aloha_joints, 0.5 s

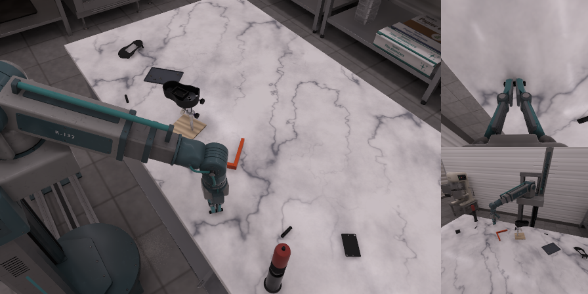R joints 40 72 40 40 0 -72 70, 443 -330 25, 0 0 -100, 94 -35 0, 5. Torso joints 691. Base. Camera 137 -810 972, 36 54 -76, 83 -56 0
[0.699, 1.251, 0.040, 0.040, 0.000, -1.249, 1.227, 0.05, 0.691, 0.000, 0.000, 0.000]

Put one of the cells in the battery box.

[0.699, 1.263, 0.039, 0.039, 0.000, -1.262, 1.228, 0.24, 0.691, 0.000, 0.000, 0.000]
